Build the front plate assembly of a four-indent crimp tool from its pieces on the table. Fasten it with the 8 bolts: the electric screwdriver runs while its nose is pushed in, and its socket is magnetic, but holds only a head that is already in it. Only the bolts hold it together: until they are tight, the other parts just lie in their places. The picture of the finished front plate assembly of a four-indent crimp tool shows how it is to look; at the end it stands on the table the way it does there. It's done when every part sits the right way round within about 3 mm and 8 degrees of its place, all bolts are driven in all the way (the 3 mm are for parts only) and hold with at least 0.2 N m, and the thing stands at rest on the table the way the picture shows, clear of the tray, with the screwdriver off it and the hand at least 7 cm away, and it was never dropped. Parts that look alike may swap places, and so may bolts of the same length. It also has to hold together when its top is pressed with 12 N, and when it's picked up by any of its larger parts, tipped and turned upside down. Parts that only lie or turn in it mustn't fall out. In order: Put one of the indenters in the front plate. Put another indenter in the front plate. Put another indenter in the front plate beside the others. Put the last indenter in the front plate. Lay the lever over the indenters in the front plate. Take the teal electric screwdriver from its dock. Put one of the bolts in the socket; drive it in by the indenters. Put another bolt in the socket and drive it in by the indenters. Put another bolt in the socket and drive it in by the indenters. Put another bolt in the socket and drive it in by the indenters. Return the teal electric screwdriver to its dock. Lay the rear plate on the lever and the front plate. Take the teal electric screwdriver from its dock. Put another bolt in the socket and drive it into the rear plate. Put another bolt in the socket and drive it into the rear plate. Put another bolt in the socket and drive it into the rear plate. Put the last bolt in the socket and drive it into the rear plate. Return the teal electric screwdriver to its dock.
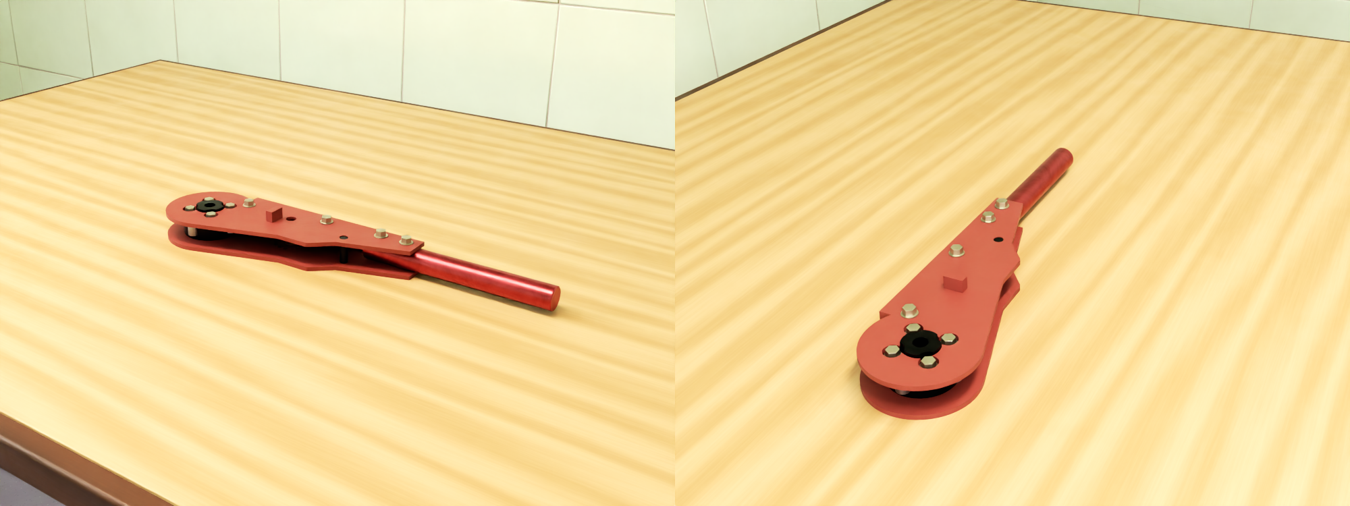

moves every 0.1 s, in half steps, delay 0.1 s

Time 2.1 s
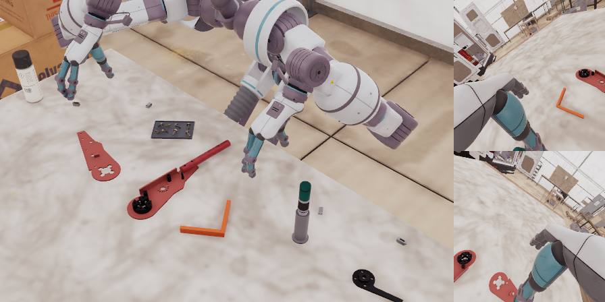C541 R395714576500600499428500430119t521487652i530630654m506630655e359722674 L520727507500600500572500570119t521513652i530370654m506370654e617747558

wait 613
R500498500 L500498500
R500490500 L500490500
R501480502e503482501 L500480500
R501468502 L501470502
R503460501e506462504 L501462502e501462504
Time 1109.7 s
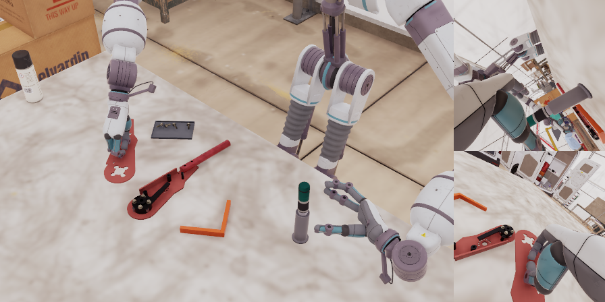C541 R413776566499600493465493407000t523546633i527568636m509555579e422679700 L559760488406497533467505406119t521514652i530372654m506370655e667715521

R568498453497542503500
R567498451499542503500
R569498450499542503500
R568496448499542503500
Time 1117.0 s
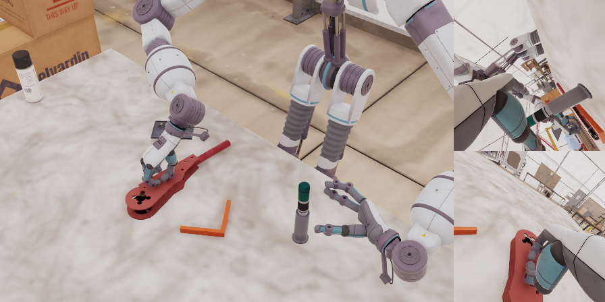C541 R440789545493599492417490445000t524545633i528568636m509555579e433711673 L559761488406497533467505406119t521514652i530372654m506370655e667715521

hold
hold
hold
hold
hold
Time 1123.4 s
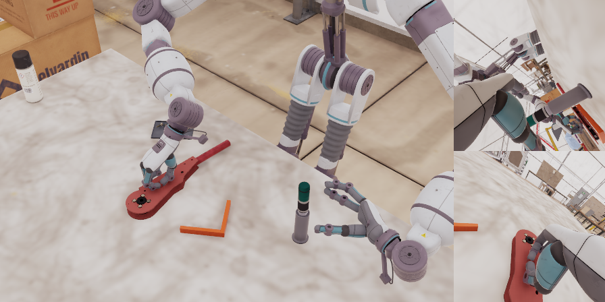C541 R440792545494600494418492444000t525545634i528567636m509555579e434711672 L559761488406497533467505406119t521514652i530372654m506370655e667715521

R501500502
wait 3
R500496500
hold
hold
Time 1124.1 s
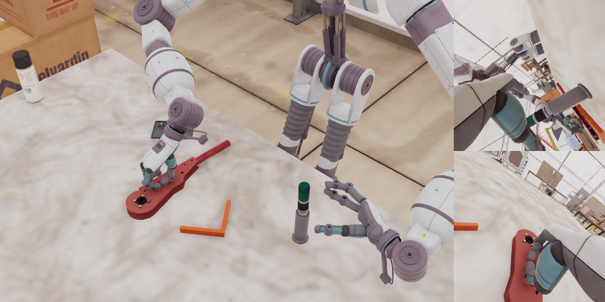C541 R440792545494600494418492444000t525545634i528567636m509555579e434711672 L559761488406497533467505406119t521514652i530372654m506370655e667715521

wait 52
R500498500
R500500500
hold
hold
hold
R502500499
hold
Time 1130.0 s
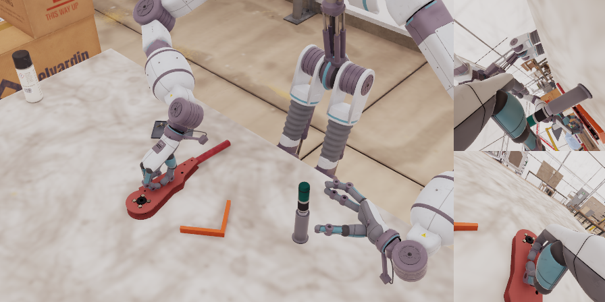C541 R440792545494600494418492444000t525545634i528567635m509555579e434711672 L559761488406497533467505406119t521514652i530372654m506370655e667715521

hold
R500500500t505519491i504481486
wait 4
R500500500
hold
hold
hold
R500504500t504513494i503487491
Rt501503499i501497498
Rt500499500i500501500
hold
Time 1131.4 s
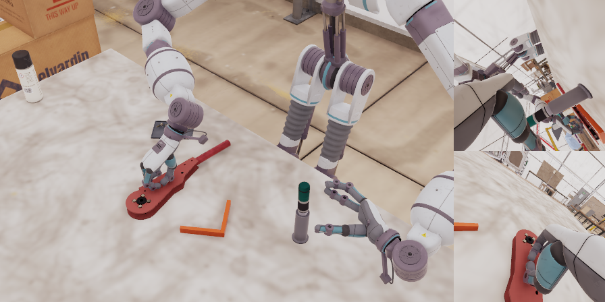C541 R440792545494600494418492444000t525545634i528567635m509555579e434711672 L559761488406497533467505406119t521514652i530372654m506370655e667715521

Rt500498500i500501500
Ri500502500
Rt500495500i499504500
Rt500490501i499509500m500499505
Rt500488501i499509500m500498509
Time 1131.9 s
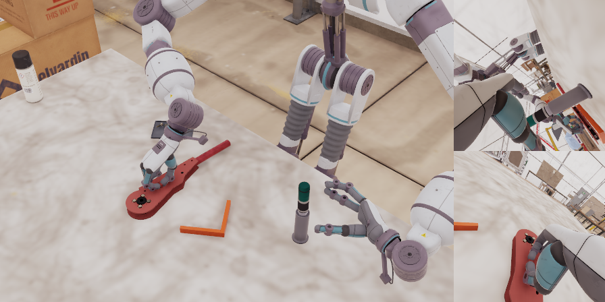C541 R440792545494600494418492444000t525543633i527571635m509555579e434711672 L559761488406497533467505406119t521514652i530372654m506370655e667715521

Rt499489501m500498509
Rt499493500m500500508
Rm499501505
Rt500498500m499501504
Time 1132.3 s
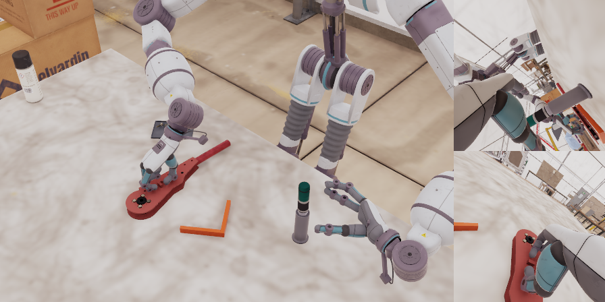C541 R440792545494600494418492444013t524533633i526579635m509553589e434711672 L559761488406497533467505406119t521514652i530372654m506370655e667715521

Rt500499500
Rt500500501m500500501
Rt500501500
Rt500502500
Rt500502500
Rt500502500
Rt500502500
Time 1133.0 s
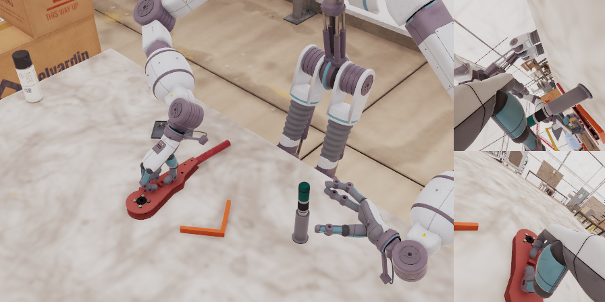C541 R440792545494600494418492444011t524535633i526579635m508554593e434711672 L559761488406497533467505406119t521514652i530372654m506370655e667715521

R500498500
R500490500t500502501
R500478500t500501501i499501500
R497466499
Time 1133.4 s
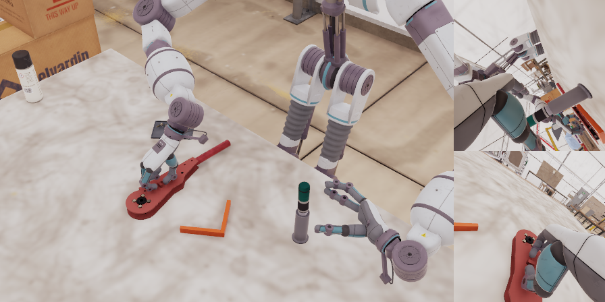C541 R440790545494600493418492444010t524537633i526579635m508554593e433711672 L559761488406497533467505406119t521514652i530372654m506370655e667715521

R498462501t500499500i500502500
R500466500i500501500
R500478500
R499490498502500499500
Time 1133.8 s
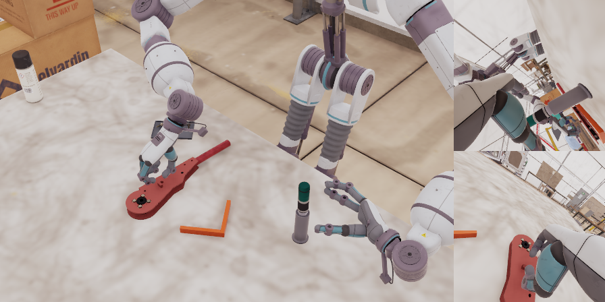C541 R440783545494600493418491444011t524536633i526580635m508554593e432709673 L559760488406497533467505406119t521514652i530372654m506370655e667715521

R500498500
hold
hold
hold
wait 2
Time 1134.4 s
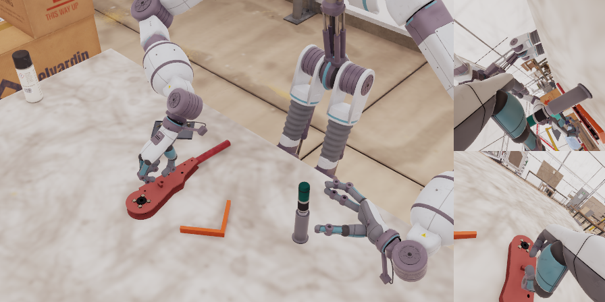C541 R440783545495600494418492444011t524536633i526580635m508554593e432708673 L559761488406497533467505406119t521514652i530372654m506370655e667715521

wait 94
L496500501
L486500503500498500500
L471498507502494499500
L456498513502490499500
L442498518502488499500
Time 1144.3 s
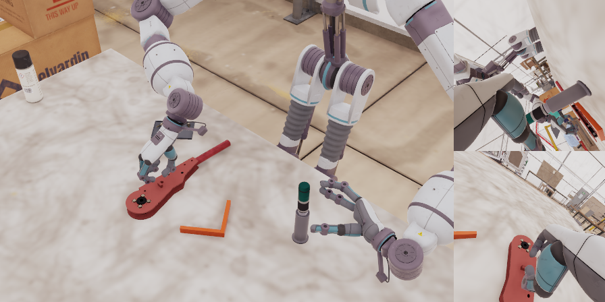C541 R440783545495600494418492444011t524536633i526580635m508554593e432708673 L553760490404497529471506405119t521514652i530372654m506370655e666716522

L432496519502486499500
L427494521502484499500
L428494523502484499500
L435496520502488499500
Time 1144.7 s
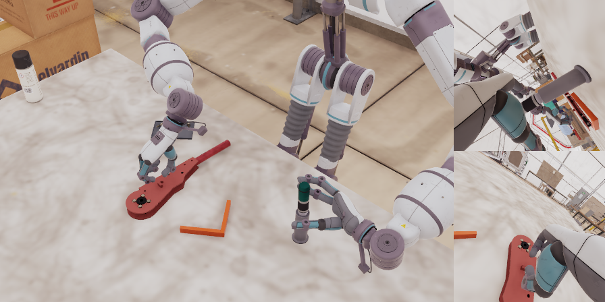C541 R440783545495600494418492444011t524536633i526580635m508554593e432708673 L541760493402497521479507402119t521514652i530372654m506370655e665719523

L447496514502492499500
L457498510
L469500508
L478500504
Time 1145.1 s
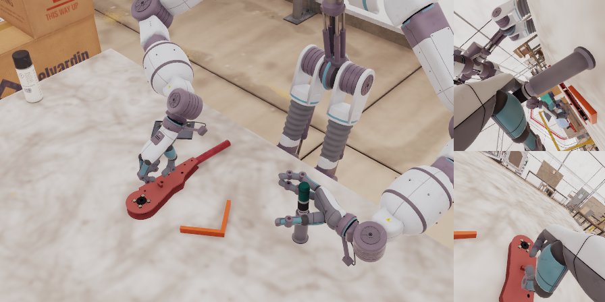C541 R440783545495600494418492444011t524536633i526580635m508554593e432708673 L529759496401497516484508402119t521514652i530372654m506370655e661723524

L488500502
hold
hold
hold
hold
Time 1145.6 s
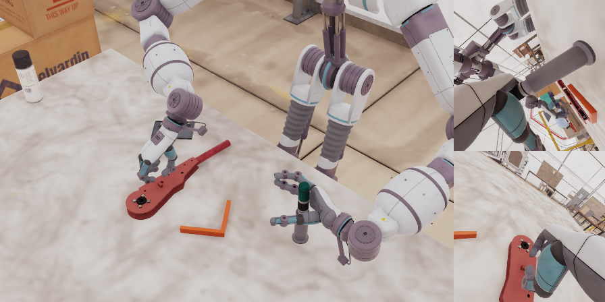C541 R440783545495600494418492444011t524536633i526580635m508554593e432708673 L528759496401497516484508402119t521514652i530372654m506370655e660724524

Li500499500
Lt504489503i500522503m500510500
Lt513464504i500563488m501545492
Lt520433493i500577453m501575458
Lt519428479i500548428m501565432
Lt512446476i500514443
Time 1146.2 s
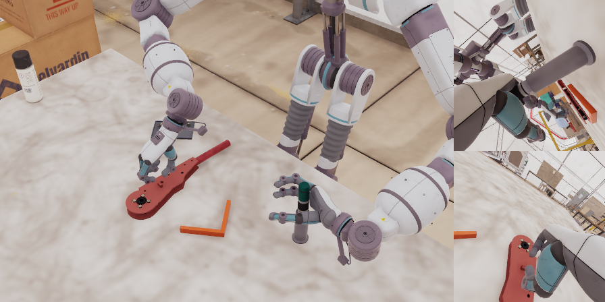C541 R440783545495600494418492444011t524536633i526580635m508554593e432708673 L528759496401497516484508402004t537465653i530447625m507434630e660724524

Lt507469480i500498473m501506467
Lt502487491i500497489
L502500499t500492492i500497490m500499492
Lt498494495i500497490
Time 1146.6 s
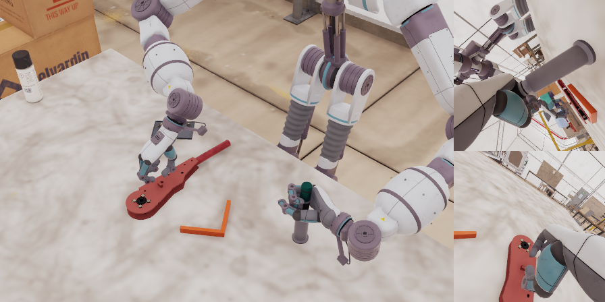C541 R440783545495600494418492444011t524536633i526580635m508554593e432708673 L527759496401497516484508402000t547428633i530450586m508451584e660724524

Lt501495497i500496491m500499495
L504500499t500497498i500495491m500499496
L501500497t500496497m500498496
L499500498t499495496i501494491
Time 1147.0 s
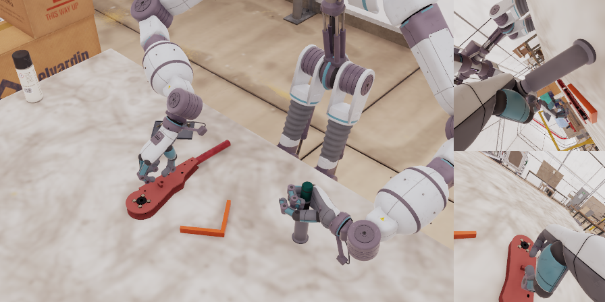C541 R440783545495600494418492444011t524536633i526580635m508554593e432708673 L527759496401497516484508402000t547425630i529451582m507452581e660724524

L497500499i501493491
L497500497m501497496
Li501492492
L499496498i501492492
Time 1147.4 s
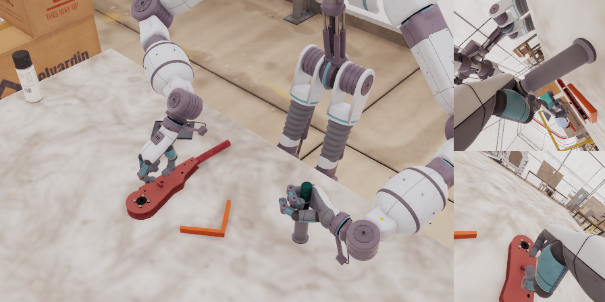C541 R440783545495600494418492444011t524536633i526580635m508554593e432708673 L527759496401497516484508402000t547425629i530451581m508451580e660724524

L499488498m500496497
L499476498i501491491
L497464499
L500452500m500496498
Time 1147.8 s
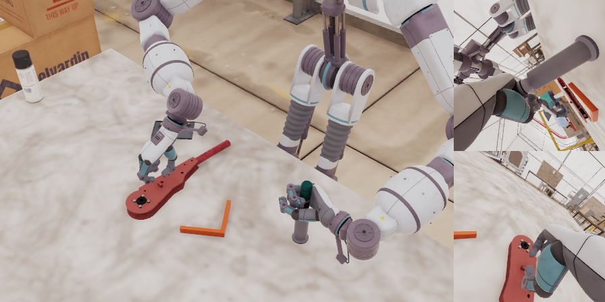C541 R440783545495600494418492444011t524536633i526580635m508554593e432708673 L527757496401497516484508402000t547424629i530451581m508451580e660723524

L503436501m500495498
L503422501
L503416501
L503418503i501491492
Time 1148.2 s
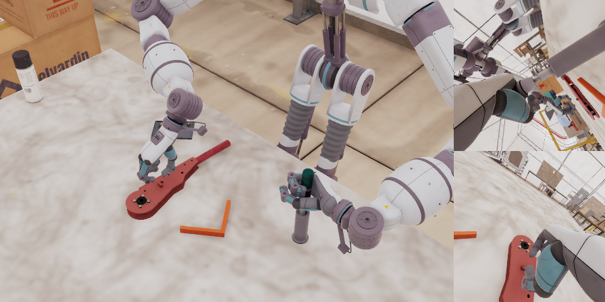C541 R440783545495600494418492444011t524536633i526580635m508554593e432708673 L527742496401497516484508402000t547424629i529451581m507451580e665716521

L503424501
L500436500
L499454498
L498472501
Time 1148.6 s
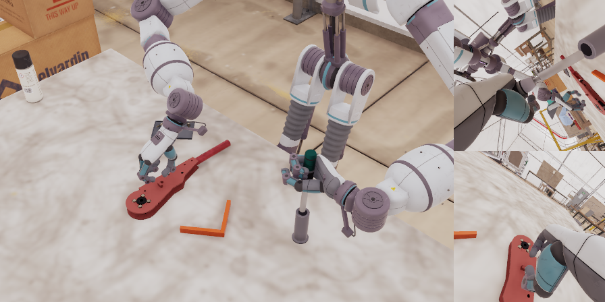C541 R440783545495600494418492444011t524536633i526580635m508554593e432708673 L527728496401497516484508402000t547424629i529451581m507450580e669710519

L500486500m500495497
hold
hold
Li502491492
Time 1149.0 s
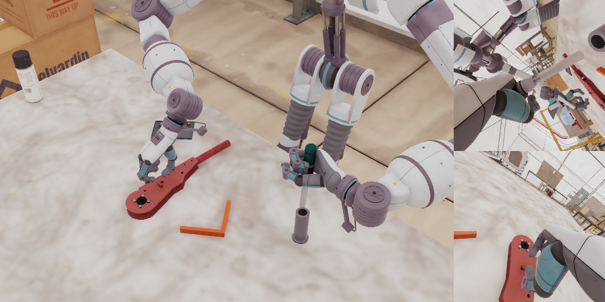C541 R440783545495600494418492444011t524536633i526580635m508554593e432708673 L527726496401497516484508402000t547424629i529451581m507450580e669710518

hold
Lm501495497
L500498500499500498500
hold
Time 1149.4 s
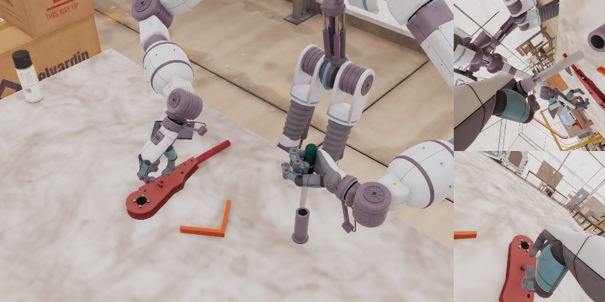C541 R440783545495600494418492444011t524536633i526580635m508554593e432708673 L527726496401497516484508402000t547424628i530451581m508450580e669710519

R500500500
Li501490493
hold
L500500500
hold
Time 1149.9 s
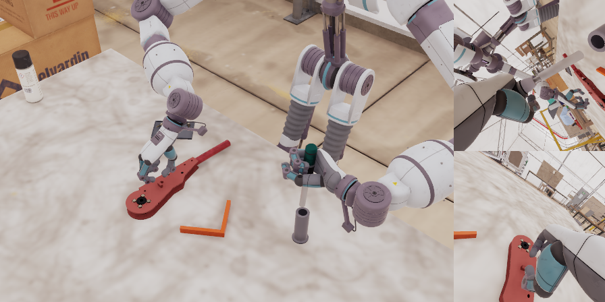C541 R440783545495600494418492444011t524536633i526580635m508554593e432708673 L527726496401497516484508402000t547424628i530450581m508450580e669710518

hold
Lm500495496
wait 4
Li502491492
hold
hold
Li501491492
hold
Lm499494497
hold
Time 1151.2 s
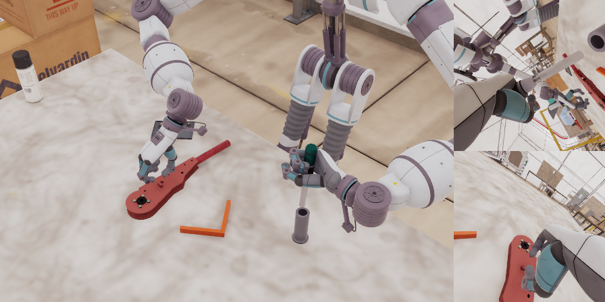C541 R440783545495600494418492444011t524536633i526580635m508554593e432708673 L527726496401497516484508402000t547424628i530450581m508450580e669710518

hold
hold
hold
Lm501495497
hold
hold
Lm500495496
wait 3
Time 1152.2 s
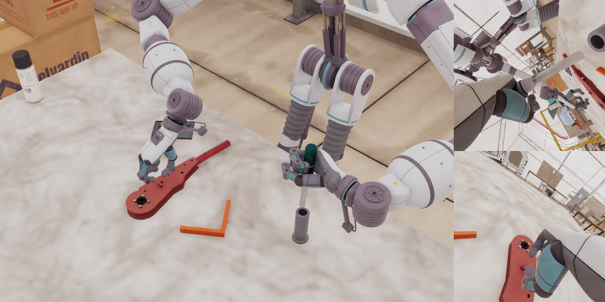C541 R440783545495600494418492444011t524536633i526580635m508554593e432708673 L527726496401497516484508402000t547424628i530450581m508450580e669710518

hold
hold
hold
Lm501495497
hold
hold
hold
hold
hold
Lm500495497
hold
hold
hold
hold
hold
hold
hold
Lm500495497
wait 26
R500496500 L500494500
R500486504e493488503 L498482501
R499478515 L496466501
R502484540 L494448502
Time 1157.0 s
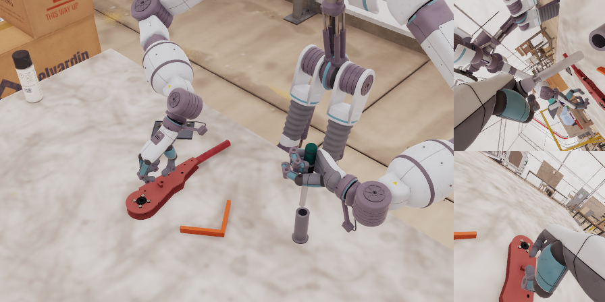C541 R440781545495600494418492444011t524536633i526580635m508554593e431707674 L527723496401497516484508402000t547424628i530450581m508450580e669709518

R504496567502500499500t500501500 L483440513499498498500
R506502590501502497500i500499500e495484577 L457448533499494498500
R508502600501502497500 L433464553501492497500
R507502604503502497500t500503499i500497499m500500499 L421478562501490497500
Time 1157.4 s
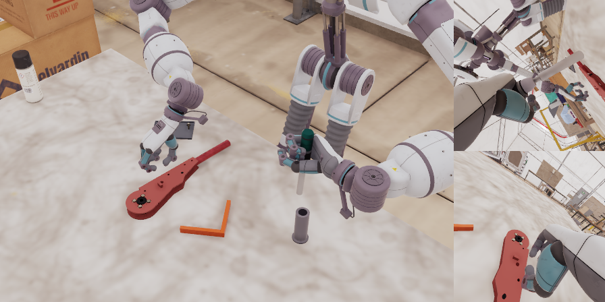C541 R441780560495600494417493444010t524537633i526580635m508554593e430704688 L521713500401498513486508401000t547424628i530450581m508450580e668707516

R507504604t501505498i501495498m500500496 L417486564501490497500
R507502604503502497500t501508497i501492497e502470589 L415486564500490500500
R509500603i501494498m500500496 L414484567500490500500
R507502604503502497500t499497502i499503502m500500503 L413486569501488497500
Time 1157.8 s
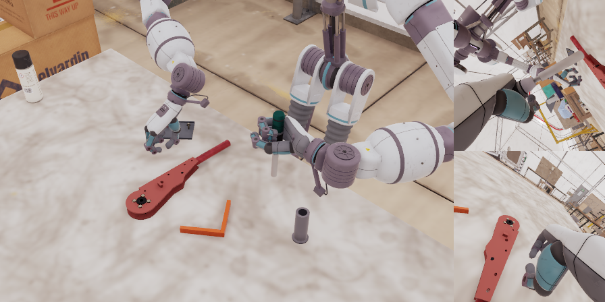C541 R442781581496600496416495445001t525543631i527574633m508554589e430698707 L503710512400498507493508401000t547424628i530450581m508450580e660714516

R507504604t499495502i499505502m500500503 L414486571501488497500m499495496
R506504605503502497500e514456587 L416486571501490497500
R506504607503502497500t500499501i500501501m500500502 L417488568499490498500
R506502605503502497500 L414490567499490498500
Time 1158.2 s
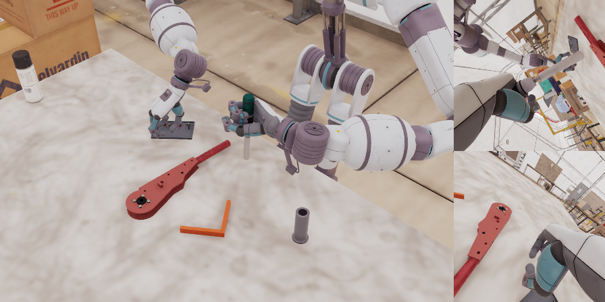C541 R444781603498600497416497446007t524539633i526578635m508554591e433690726 L486707526400498499500509400000t547424628i530450581m507450580e648719514

R507502604503502497500i500499500 L413492569501490497500m501495496
R507500602t500501500 L413490569501490497500
R504504595503502497500 L414490567500488496500
R504522571 L416490566500488496500
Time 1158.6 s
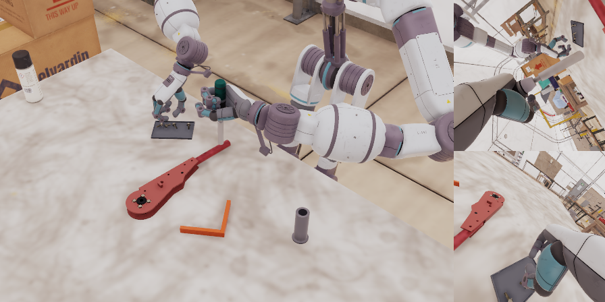C541 R445781624499600499415498447006t524540633i526577635m508554593e439680743 L468705539400499492508509401000t547424628i530450581m508450580e632720510

R503534546 L418488565501490497500m500495497
R501536521 L426490558499492498500
R498526507 L432490552499494498500
R499516498e495504491 L439490547501494497500
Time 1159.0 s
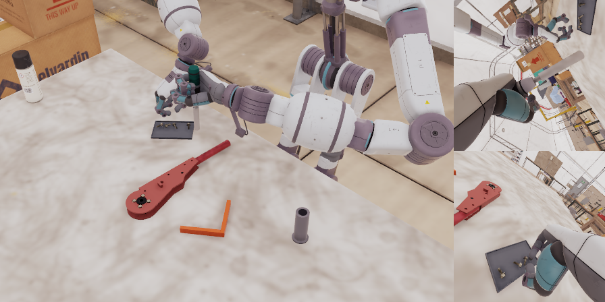C541 R445788632500600500415500448005t524540633i526577635m508554593e440679745 L451703551401499485515509401000t547424628i530450581m507450580e615713503

R500508500 L444492545501494497500
L449490541500494496500
L449492541500494496500e412402465
L437494548500494496500e395414482
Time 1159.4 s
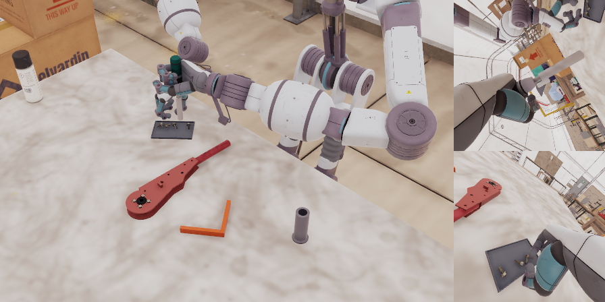C541 R445789632500600500415500448005t524540633i526577635m508554593e440679744 L440701560402499481519509402000t547424628i530450581m507450580e598695494

L425498556500492496500
L425488556499492496500e379418501
L434492551499492496500e397436511
L452494537e423456512
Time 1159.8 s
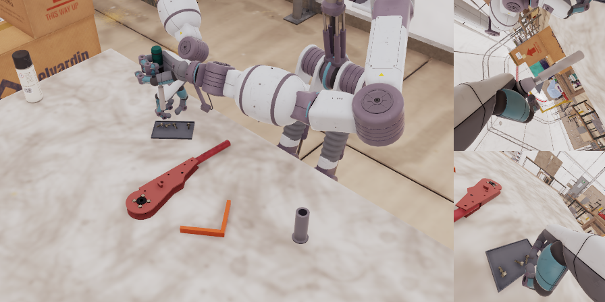C541 R445789632500600500415500448005t524540633i526577635m508554593e440679744 L426700570403500475525509404000t547424628i530450581m507450580e575683495

L471494524501496497500
L487498511
hold
hold
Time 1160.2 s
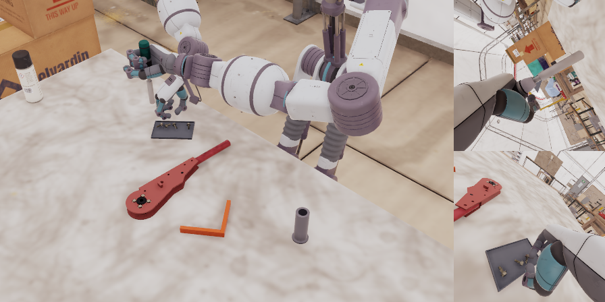C541 R445789632500600500415500448005t524540633i526577635m508554593e440679744 L420699575404501473527509404000t547424628i530450581m507450580e569680496

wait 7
Lm501496497
hold
hold
hold
hold
hold
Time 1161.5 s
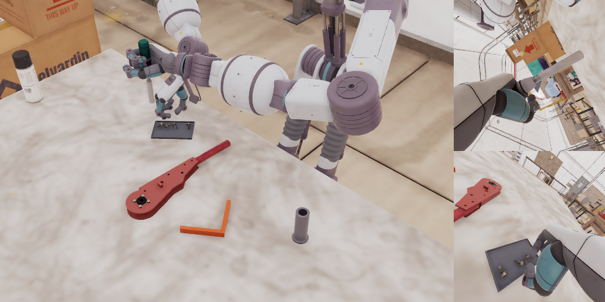C541 R445789632500600500415500448005t524540633i526577635m508554593e440679744 L420699575404501473527509404000t547424628i530450581m508450580e569680496

hold
hold
Lm500496497
hold
Li501491493
hold
hold
hold
Lm500496497
hold
Li501491492
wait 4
Lm499496497
hold
hold
hold
Lm501496496
hold
hold
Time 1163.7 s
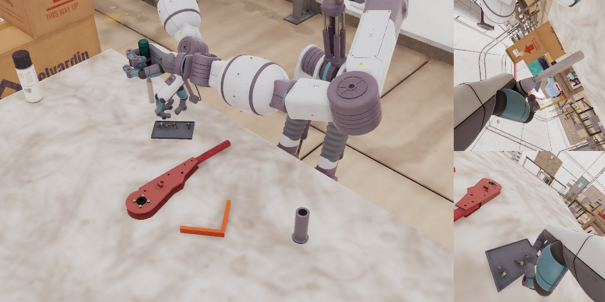C541 R445789632500600500415500448005t524540633i526577635m508554593e440679744 L420699575404501473527509404000t547424628i529450581m507450580e569680496

hold
Lm500496497
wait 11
Lm501496497
hold
Li502491492
hold
R501504497 Li501492493
R503510490500502500500
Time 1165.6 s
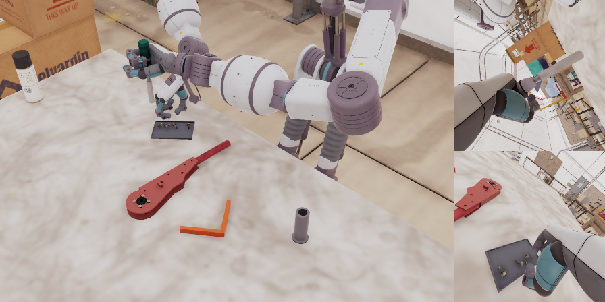C541 R445789632500600500415500448005t524540633i526577635m508554593e440679744 L420699575404501473527509404000t547424628i530450581m508450580e569680496

R504518483 Lm500496497
R505524479500504500500 Li501491492
R506528481
R506528487 Li501492493
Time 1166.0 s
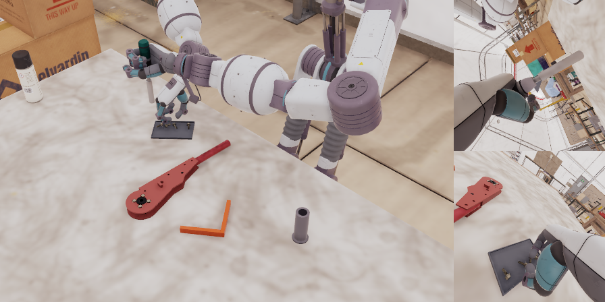C541 R446793629500600500414500449005t524540633i526577635m508554593e439685740 L420699575404501473527509404000t547424628i530450581m508450580e569680496

R502524495
R502518499 Lm500496497
R500514500 Li502491492
hold
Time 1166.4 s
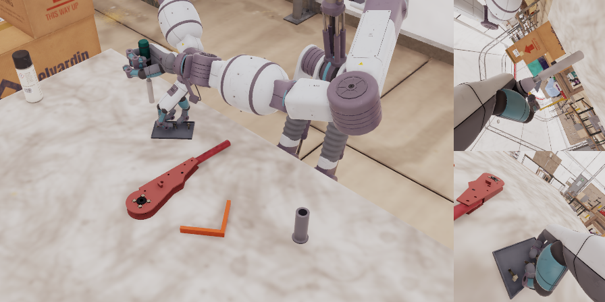C541 R446798628500600500414500450005t524540633i526577635m508554593e439688738 L420699575404501473527509404000t547424628i530450581m508450580e569680496

Li501492493
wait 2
Lm499496497
Li501491492
R500502500
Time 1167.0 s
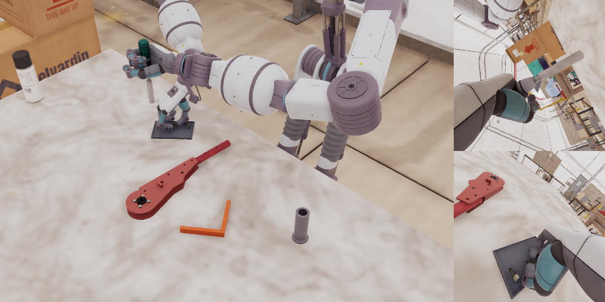C541 R446798628500600500414500450005t524540633i526577635m508554593e439688738 L420699575404501473527509404000t547424628i530450581m507450580e569680496

R500504500 Li501492493
R500506500
R501506502 Lm501497497
R500506500 Li502491492
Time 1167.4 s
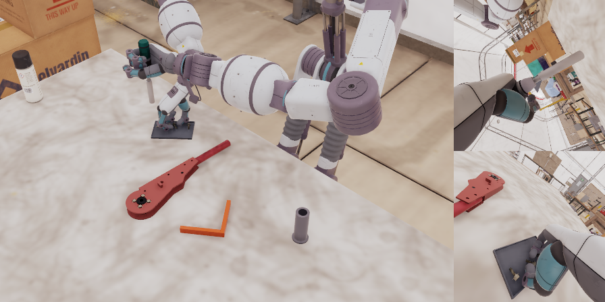C541 R446799628500600500414500450005t524540633i526577635m508554593e439688738 L420699575404501473527509404000t547424628i529450581m507450580e569680496

R500500500
Ri500500501 Li501492493
hold
R500500500
